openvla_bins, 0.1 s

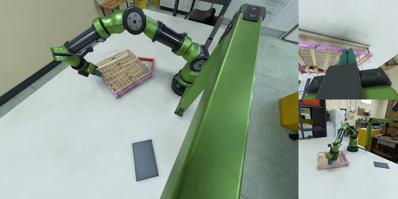R -312 -157 607, 14 10 99, -94 -31 16, 6. Camera 528, 0 -47 -88

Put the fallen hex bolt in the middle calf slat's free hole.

128 128 129 128 128 128 10
